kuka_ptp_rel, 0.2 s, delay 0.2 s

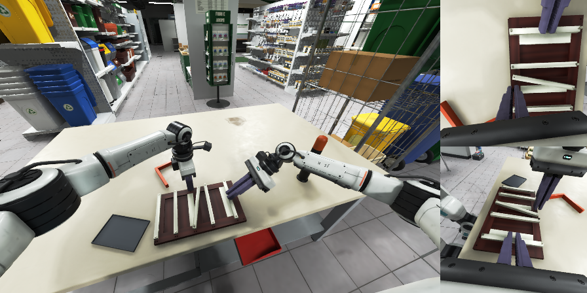R joints 46 54 -59 91 -68 62 -72, 466 -154 38, 2 75 -67, 100 -3 0, 8. L joints 81 -1 -91 52 -97 84 -33, 550 -9 34, -1 0 -100, -100 -8 1, 6. Torso joints 315. Base. Head -16 38. Camera 153 -24 537, 76 -22 -61, -27 -96 0

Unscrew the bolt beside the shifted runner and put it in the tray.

R: GRIP(9.2)
L: PTP_REL {A1 -0.24, A2 0.71, A3 0.41, A4 1.49, A5 -0.75, A6 -0.11, A7 22.47}
L: GRIP(0.1)
